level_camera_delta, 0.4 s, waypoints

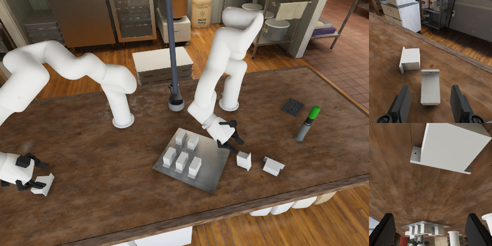R -579 754 441, 51 84 18, -33 0 94, 89. L 239 752 599, 73 40 -56, -61 0 -79, 55. Camera 1624, 0 71 70, 100 0 0

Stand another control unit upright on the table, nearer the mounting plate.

R429505504500527499500 L500500500500500500499
